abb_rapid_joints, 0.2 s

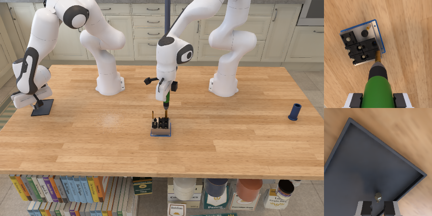R joints -7 33 -43 142 61 25 31, 279 -736 28, 1 0 -100, 71 -70 0, 13. L joints 11 4 36 138 -4 39 -57, 395 -1 188, 0 0 -100, -95 30 0, 34. Camera 1416 6 894, -79 -2 -61, -2 100 0
T_ROB_R: MoveAbsJ [-6.8,32.7,-42.8,142.2,61.4,25.0,30.8], vmax, fine, tool0;
T_ROB_R: g_MoveTo 13.4;
T_ROB_L: MoveAbsJ [10.5,4.3,36.4,138.0,-4.3,38.7,-57.2], vmax, fine, tool0;
T_ROB_L: g_MoveTo 34.4;

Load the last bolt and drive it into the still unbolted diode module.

T_ROB_L: MoveAbsJ [10.6,4.7,36.3,138.3,-4.5,38.1,-57.1], vmax, fine, tool0;
T_ROB_L: g_MoveTo 0.0;
